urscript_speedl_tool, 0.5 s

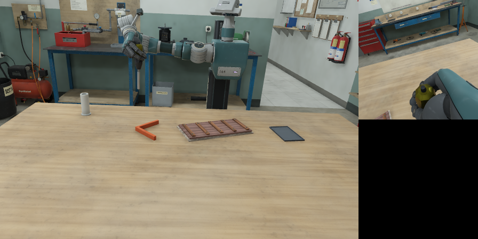R -148 207 1200, 68 67 -30, -43 3 -90, 0, tips 14 39 122, 23 47 123, 5 50 123, -10 44 55, -22 42 51. Base. Camera 527, 2 38 92, 100 -4 0

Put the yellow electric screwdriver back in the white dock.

speedl(in_tool([-0.122, 0.048, -0.147, -0.30, 0.01, 0.26]), a=5)
rq_move(255)
set_thumb([0.002, 0.001, 0.002])
set_index([0.003, 0.007, 0.004])
set_middle([-0.002, -0.002, -0.002])
set_ring([0.000, 0.000, 0.000])
set_little([0.000, 0.000, 0.000])
set_base([0.000, 0.000, 0.000])
